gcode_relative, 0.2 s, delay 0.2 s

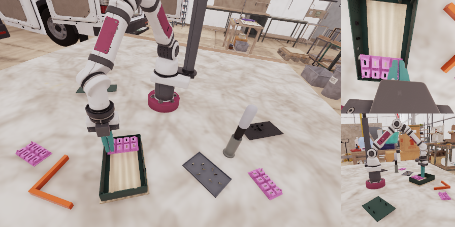R 409 -75 831, -1 0 -100, 47 -88 -1, 3. Camera 697 155 1258, -78 -12 -62, -23 97 10

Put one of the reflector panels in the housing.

G91 G1 X0.4 Y-0.5 Z-11.4 A0.0 B0.0 C0.0 S0.0
